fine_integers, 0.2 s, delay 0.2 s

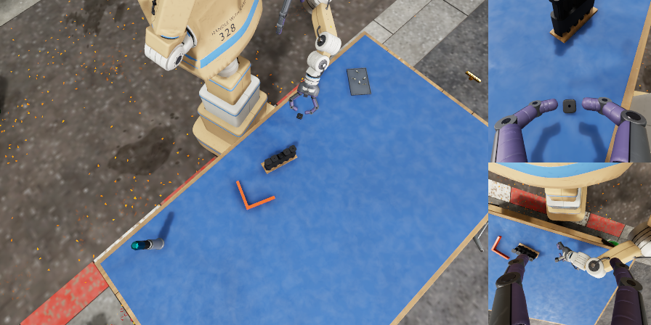R 279 55 468, 0 0 -100, 0 100 0, 126, tips 0 -74 146, 0 74 147. L 430 -16 52, 13 -56 -82, -97 -22 0, 33, tips 0 25 130, 0 -24 130. Base. Camera 557 -586 1136, -19 20 -96, 84 55 -5
27900,5518,46764,46,31402,0,12610,0,-7441,14611,0,7366,14673,43012,-1578,5238,20977,-16722,6689,3324,0,2544,12958,0,-2439,13049,0,0,0

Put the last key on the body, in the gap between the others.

28030,5334,46748,53,31407,20,12610,0,-7436,14613,0,7361,14675,43097,-1715,5198,20988,-16735,6670,3358,0,2543,12959,0,-2435,13023,-107,35,124
